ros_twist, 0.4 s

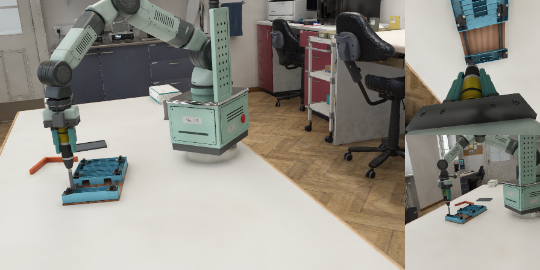R 205 512 934, 0 1 -100, -84 -54 -1, 34. Camera -783 1411 1347, 48 -83 -30, -87 -48 -6

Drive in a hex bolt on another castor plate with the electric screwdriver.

twist: {linear: {x: -0.038, y: -0.017, z: 0.000}, angular: {x: 0.11, y: -0.25, z: 0.00}}
gripper: {position: 0.000}
